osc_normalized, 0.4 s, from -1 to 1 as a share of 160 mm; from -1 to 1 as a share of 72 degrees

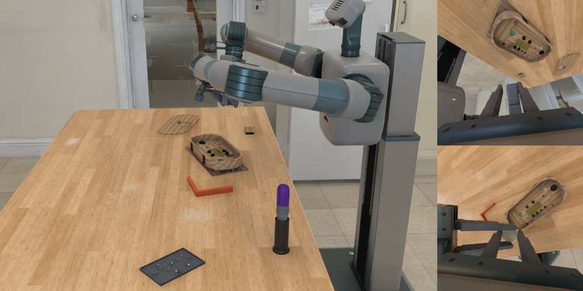R 474 -74 1014, 13 27 -95, -47 -83 -30, 41. L 469 -68 1013, -37 -64 -68, 87 -49 -2, 41. Base. Camera 562 1777 1562, -3 -93 -36, -100 3 -1

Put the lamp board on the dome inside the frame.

[-0.001, 0.002, 0.003, 0.000, 0.000, 0.000, 0.46, -0.003, 0.001, 0.001, 0.000, 0.000, 0.000, 0.10, 0.000, 0.000, 0.000]
